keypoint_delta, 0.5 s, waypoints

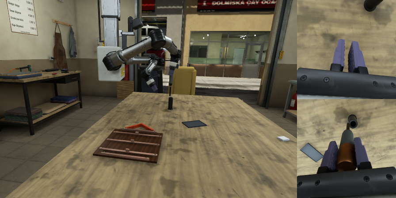R 196 153 1470, -18 98 3, 16 0 99, 30. L 73 318 1611, 56 82 -16, -27 0 -96, 12. Base. Camera 1235, 1 25 97, 100 -2 0

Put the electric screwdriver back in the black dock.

R512518516504499529494499470 L500500500 B500500500
